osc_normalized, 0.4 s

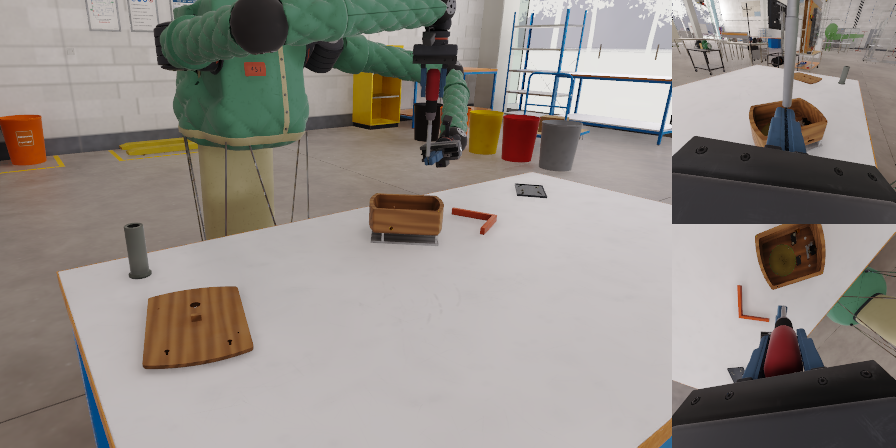R 613 258 362, 0 0 -100, -69 -72 0, 35. L 613 268 177, 44 -89 -11, -89 -41 -19, 2. Camera 1578 -705 477, -78 53 -34, 56 83 1

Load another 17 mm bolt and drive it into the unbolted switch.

[0.000, -0.002, 0.000, 0.006, -0.002, 0.522, 0.98, -0.022, -0.011, -0.002, -0.120, 0.252, 0.003, 0.99]
